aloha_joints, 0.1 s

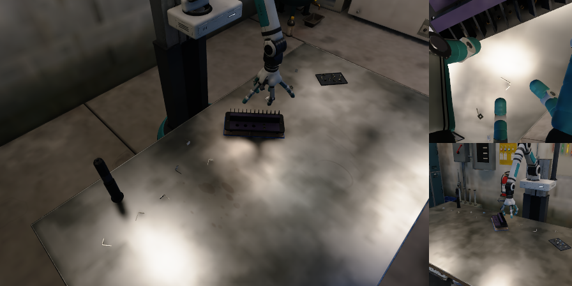R joints 3 40 112 1 30 -149, 541 -25 122, -2 1 -100, -82 57 2, 83, tips 0 -49 146, 112 -36 130, 29 40 146, -29 40 146, -111 -36 130. Torso joints 755. Base. Camera 1099 -891 973, -47 45 -76, 70 71 -1
[0.057, 0.690, 1.948, 0.019, 0.518, -2.606, 0.52, 0.000, -0.049, 0.146, 0.112, -0.036, 0.130, 0.029, 0.040, 0.146, -0.029, 0.040, 0.146, -0.111, -0.036, 0.130, 0.755, 0.000, 0.000, 0.000]

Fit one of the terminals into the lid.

[0.017, 0.681, 1.961, 0.017, 0.514, -2.625, 0.57, 0.000, -0.051, 0.146, 0.112, -0.036, 0.130, 0.030, 0.041, 0.146, -0.030, 0.041, 0.146, -0.112, -0.036, 0.129, 0.755, 0.000, 0.000, 0.000]
